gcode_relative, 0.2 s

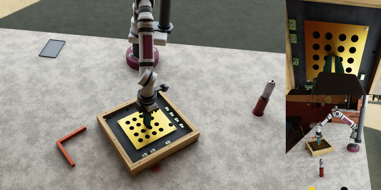R 457 86 65, 1 1 -100, -77 -64 -1, 7. Camera 1135 170 966, -67 -10 -73, -15 99 0

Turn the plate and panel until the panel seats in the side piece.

G91 G1 X-0.3 Y0.0 Z-2.7 A0.0 B0.0 C0.0 S0.0
